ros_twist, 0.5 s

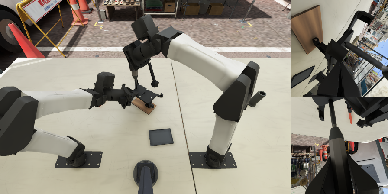R 398 55 245, 52 55 -65, -73 69 0, 30. L 361 50 114, 25 -87 -43, 37 -33 87, 0. Camera -85 0 639, 62 0 -78, 0 -100 0

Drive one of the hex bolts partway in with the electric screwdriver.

right_twist: {linear: {x: 0.000, y: -0.001, z: 0.003}, angular: {x: 0.00, y: 0.00, z: 0.00}}
right_gripper: {position: 0.020}
left_twist: {linear: {x: 0.000, y: 0.000, z: 0.000}, angular: {x: 0.00, y: 0.00, z: 0.00}}
left_gripper: {position: 0.000}
